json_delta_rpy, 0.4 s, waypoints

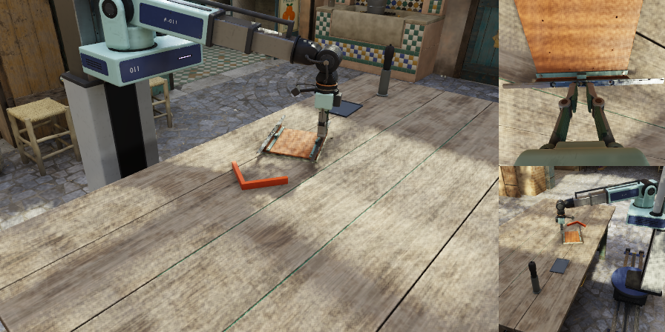R 654 261 67, 0 0 -100, -41 91 0, 15. Base. Camera 1292 -750 610, -60 63 -50, 73 68 0

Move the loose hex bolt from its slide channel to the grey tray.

{"arm": {"position": {"x": 1.4, "y": -1.5, "z": -6.0}, "rotation": {"roll": -0.2, "pitch": 0.0, "yaw": 0.0}, "grip": 0.15}, "base": {"forward": 0.0, "left": -0.1, "turn_left": 0.0}}
